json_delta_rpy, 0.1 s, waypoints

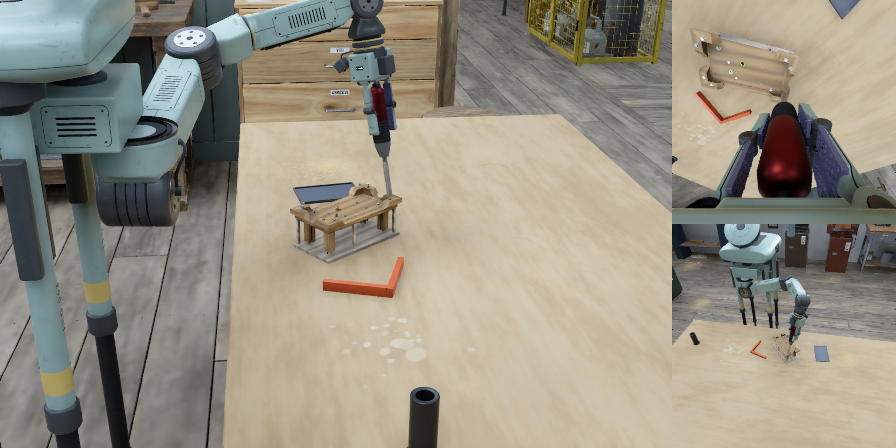R 636 448 236, 15 -16 -98, 61 79 -4, 35. Base. Camera 477 -1224 760, 4 91 -41, 100 -4 0

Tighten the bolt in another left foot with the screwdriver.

{"arm": {"position": {"x": -15.5, "y": 16.5, "z": -7.4}, "rotation": {"roll": -5.8, "pitch": -4.3, "yaw": 0.2}, "grip": 0.00}, "base": {"forward": -0.2, "left": 0.5, "turn_left": 0.0}}
